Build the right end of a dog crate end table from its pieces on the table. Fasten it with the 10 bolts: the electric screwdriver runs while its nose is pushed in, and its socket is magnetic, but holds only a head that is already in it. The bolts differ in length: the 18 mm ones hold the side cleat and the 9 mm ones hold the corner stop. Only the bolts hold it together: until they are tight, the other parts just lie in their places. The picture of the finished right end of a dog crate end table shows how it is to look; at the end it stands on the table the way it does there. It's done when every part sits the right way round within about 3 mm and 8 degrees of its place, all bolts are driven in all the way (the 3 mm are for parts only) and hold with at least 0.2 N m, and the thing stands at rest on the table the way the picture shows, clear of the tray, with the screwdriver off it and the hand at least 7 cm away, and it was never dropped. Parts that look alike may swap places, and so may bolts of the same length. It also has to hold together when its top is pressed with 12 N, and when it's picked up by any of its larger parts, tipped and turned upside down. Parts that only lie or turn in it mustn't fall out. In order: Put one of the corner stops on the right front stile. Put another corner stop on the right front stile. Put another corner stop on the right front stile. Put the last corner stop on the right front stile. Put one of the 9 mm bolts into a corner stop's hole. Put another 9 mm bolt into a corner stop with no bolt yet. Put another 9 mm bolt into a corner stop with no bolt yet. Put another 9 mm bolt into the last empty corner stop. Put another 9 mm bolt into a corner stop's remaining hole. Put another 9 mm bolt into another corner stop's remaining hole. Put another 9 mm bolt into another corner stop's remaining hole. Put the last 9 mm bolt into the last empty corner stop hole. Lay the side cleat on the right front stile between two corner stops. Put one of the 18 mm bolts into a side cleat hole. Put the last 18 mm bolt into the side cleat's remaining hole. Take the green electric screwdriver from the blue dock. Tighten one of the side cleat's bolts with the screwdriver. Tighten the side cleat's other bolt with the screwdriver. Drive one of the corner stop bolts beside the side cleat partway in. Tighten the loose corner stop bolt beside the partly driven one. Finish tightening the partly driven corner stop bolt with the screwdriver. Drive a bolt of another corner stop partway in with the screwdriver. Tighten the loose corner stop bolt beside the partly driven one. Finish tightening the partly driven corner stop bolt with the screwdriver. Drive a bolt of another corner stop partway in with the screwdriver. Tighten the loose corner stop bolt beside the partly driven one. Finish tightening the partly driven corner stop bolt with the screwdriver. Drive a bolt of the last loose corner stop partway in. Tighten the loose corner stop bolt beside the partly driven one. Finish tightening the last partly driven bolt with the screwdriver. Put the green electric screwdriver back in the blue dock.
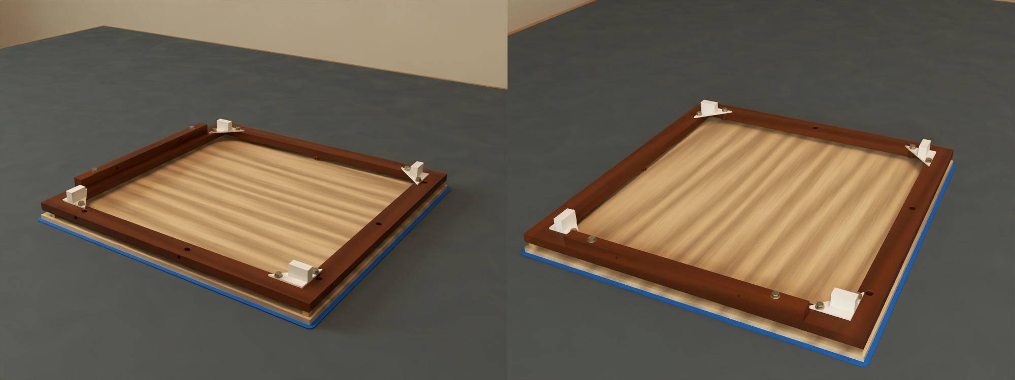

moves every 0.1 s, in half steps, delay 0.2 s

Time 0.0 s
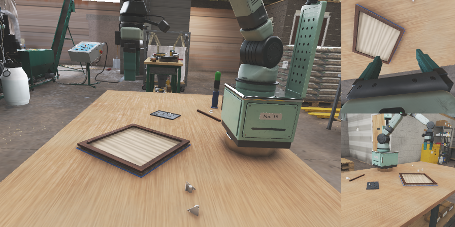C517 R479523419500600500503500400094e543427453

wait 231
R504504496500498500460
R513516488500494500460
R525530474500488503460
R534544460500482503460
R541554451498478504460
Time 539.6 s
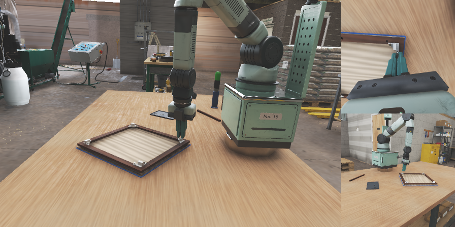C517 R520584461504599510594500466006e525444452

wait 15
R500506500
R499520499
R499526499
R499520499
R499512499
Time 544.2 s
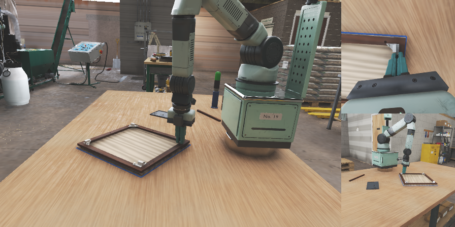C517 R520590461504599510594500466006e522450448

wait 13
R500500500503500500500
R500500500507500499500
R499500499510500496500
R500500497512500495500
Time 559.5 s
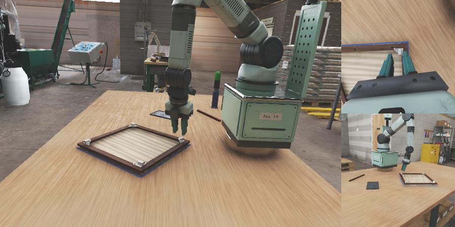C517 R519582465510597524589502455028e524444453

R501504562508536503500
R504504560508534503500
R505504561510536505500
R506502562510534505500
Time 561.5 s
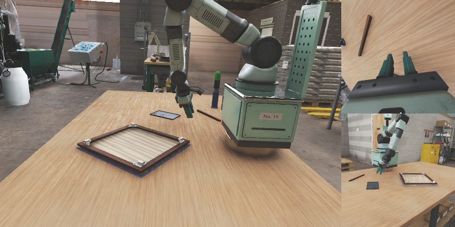C517 R535583531534589531479540411028e512455485

R545502551515534502500
R545504548515532502500
R549506547515532502500
R553508549515534502500
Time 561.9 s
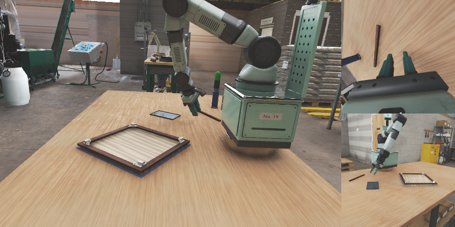C517 R546584544541586531454549426028e510459493

R551508546515530502500
R548506543517528501500
R541506535514524500500
R532506525510518499500
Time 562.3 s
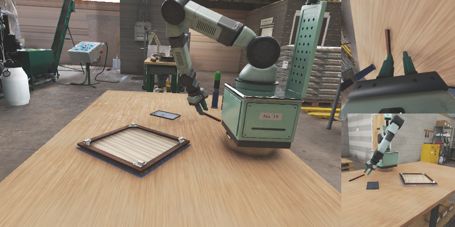C517 R555585553547583530439555443028e510465502

R521504516507512499500
hold
hold
hold
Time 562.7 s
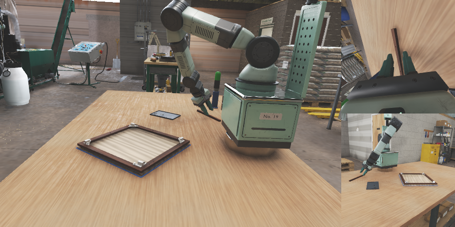C517 R564586561552580530431560460028e509470507

hold
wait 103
R501500501497500503503
R508502506494500508500
R512504510492502515500
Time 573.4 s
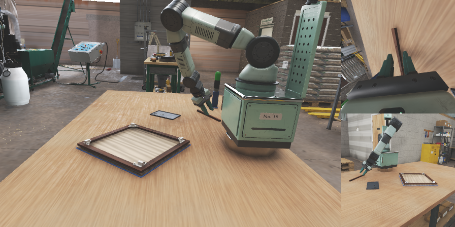C517 R564586561552580530431560460028e509470507

R514504512488502522500
R515504510484502526495
R512504510483502529500
R507504507485500531500
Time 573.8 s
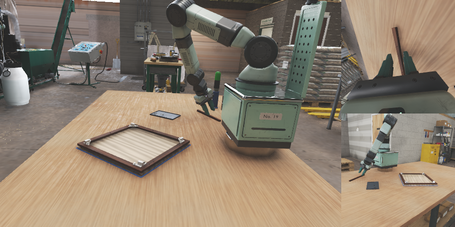C517 R566587562545585526426552458031e517464519

R505504506483500532500
R504504504482502530500
R504502504483502529500
R503500503485500528500
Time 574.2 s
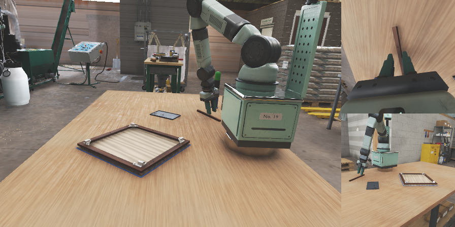C517 R568588564523597513416526453026e540453539

R501500504488500522500
R501498504492500515500
hold
hold
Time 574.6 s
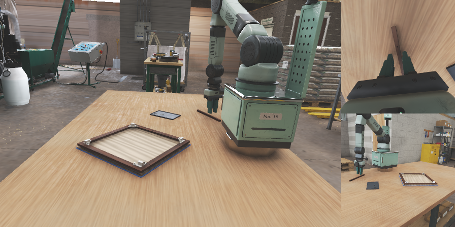C517 R568588565505600503413506452026e568449552

hold
hold
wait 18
R499506501
R499520501
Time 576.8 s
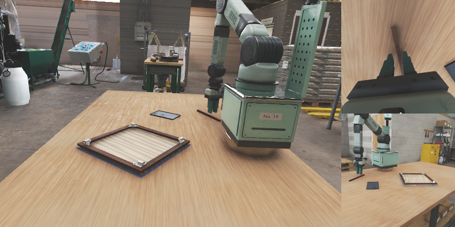C517 R569588565501600500413501452026e572449553

R500530500
R500530500
R500524500
hold
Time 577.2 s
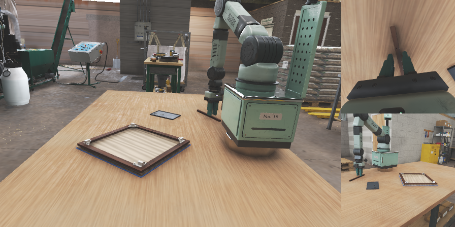C517 R568593565501600500413501451026e571452555

hold
R500500500499498501474
hold
R501500499500500500500
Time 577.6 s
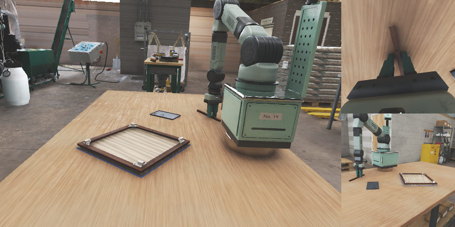C517 R568595565501600500413501451026e570455556

hold
R500500500
hold
hold
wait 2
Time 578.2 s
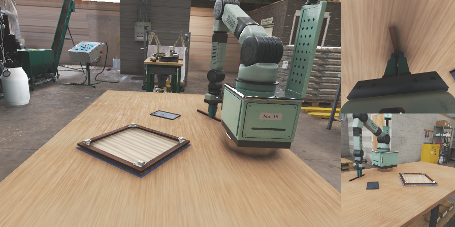C517 R568595565500600500413500451010e570455557

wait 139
R500492500
R497472500
R493458498
R489458491500496503500
R477464478497492506500
R458476460494486511500
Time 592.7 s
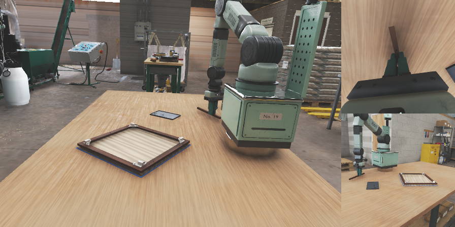C517 R568590565500600500413500451010e571450554

R438488445490480515500
R426496432487476518500
R418496424485474519500
R417498419484474518500
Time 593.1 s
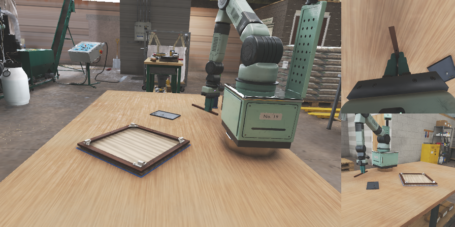C517 R559584557493600496418492443010e574445551

R421500418482474516500
R425500411482474516500
R434498411484476515500
R437498409484476515500
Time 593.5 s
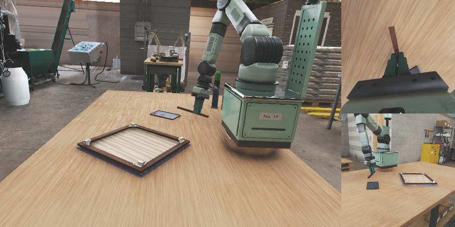C517 R541584540483597481433475430010e574448553

R444496407483476514500
R450496402481476512500
R454496401483478511500
R457498401483478508500
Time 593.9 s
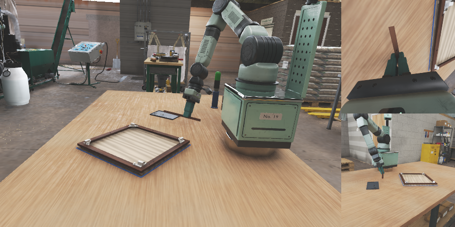C517 R528583520478591466451460423010e569455556

R458498402483478508500
R455496399481478509500
R454494398480478508500
R455492399480476505500e452560501
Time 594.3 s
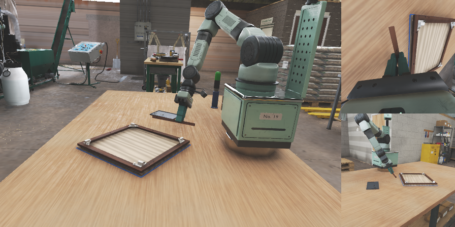C517 R518583498479585451467447422010e559463557

R455492399480476505500
R457494398479476506500
R460494401477476505500
R461492400477474502500
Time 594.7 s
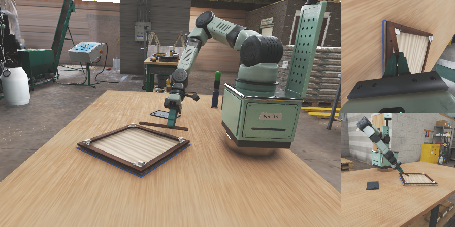C517 R508581475486575436483434427010e548476557

R462492401477474502500
R462494401477476502500
R462494401476474501500
R469494408479476498500
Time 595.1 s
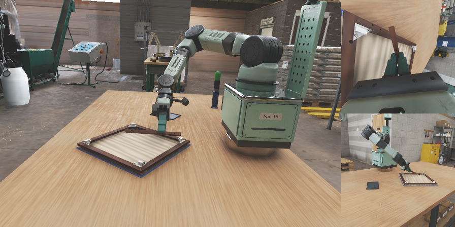C517 R500580453498563422498422437010e536492553

R476500424483480499500
R482514446489486500500
R488530467492492500500
R493540487
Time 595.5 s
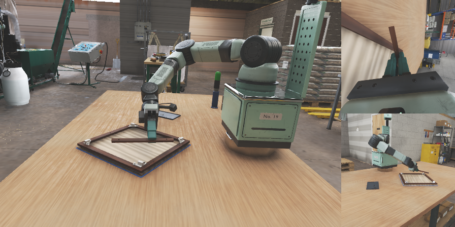C517 R494579436512551415507414449010e525509543

R499542499
R499532501500500500500
R500518500
R500508500
